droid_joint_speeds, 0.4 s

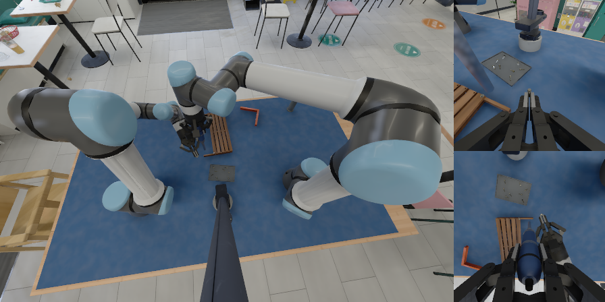R joints 51 4 95 99 90 48, 280 66 283, 0 0 -100, -5 100 0, 30. L joints 12 16 122 85 61 23, 274 121 73, -78 -33 -53, -42 91 5, 2. Camera -99 -8 843, 43 -6 -90, -13 -99 0

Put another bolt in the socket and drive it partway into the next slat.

[0.00, 0.01, 0.01, 0.01, 0.00, 0.00, 1.00, 0.00, 0.58, -0.57, -0.66, -0.16, -0.47, 1.00]
